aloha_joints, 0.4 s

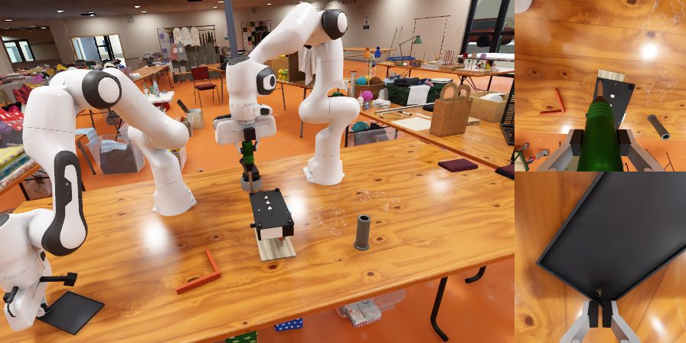R joints -36 34 -1 121 2 25 44, 512 -704 26, 0 0 -100, 99 12 0, 4. L joints 23 -12 36 133 8 57 59, 303 -57 310, 0 0 -100, -9 100 0, 35. Camera 1190 -217 651, -88 19 -43, 24 97 -7
[0.402, -0.209, 0.622, 2.321, 0.140, 0.996, 1.026, 0.44, -0.628, 0.601, -0.020, 2.110, 0.032, 0.432, 0.773, 0.05]

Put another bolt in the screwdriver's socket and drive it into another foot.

[0.403, -0.206, 0.622, 2.332, 0.143, 0.979, 1.024, 0.32, -0.624, 0.613, -0.020, 2.113, 0.034, 0.418, 0.776, 0.09]
